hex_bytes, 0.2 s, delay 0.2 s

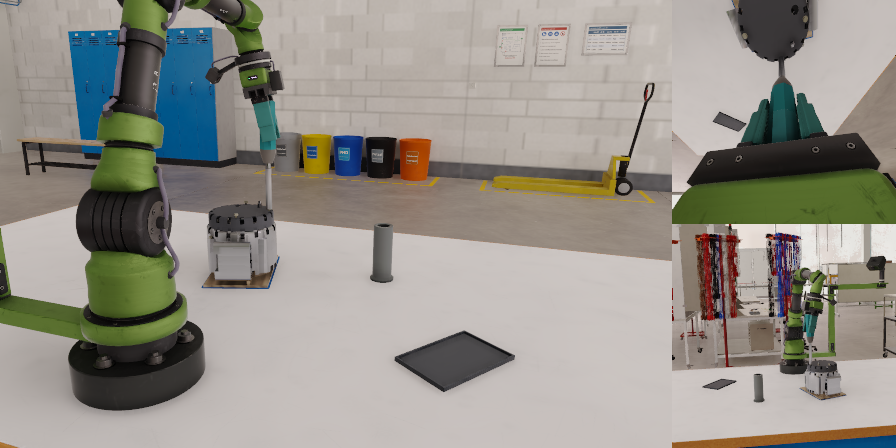R -129 95 1026, 21 98 -2, 4 2 100, 36. Camera 383, 0 26 97, 100 -1 0

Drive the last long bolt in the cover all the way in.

807801806800800800FF0
